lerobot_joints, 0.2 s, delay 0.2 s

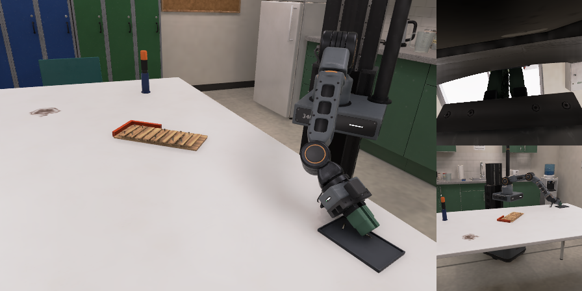R joints -9 71 67 94 45 49, 687 228 29, 40 77 -49, -89 46 -1, 6. Torso joints 480. Base. Camera 1357 215 469, -80 -43 -41, -49 87 3
{"j1.pos": -8.5, "j2.pos": 71.5, "j3.pos": 67.0, "j4.pos": 93.9, "j5.pos": 44.9, "j6.pos": 49.4, "grip.pos": 6, "t1.pos": 479.9, "forward.pos": 0.0, "left.pos": 0.0, "turn_left.pos": 0.0}

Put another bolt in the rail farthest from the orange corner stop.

{"j1.pos": -8.2, "j2.pos": 68.7, "j3.pos": 68.8, "j4.pos": 91.6, "j5.pos": 45.1, "j6.pos": 51.5, "grip.pos": 0, "t1.pos": 479.9, "forward.pos": 0.0, "left.pos": 0.0, "turn_left.pos": 0.0}
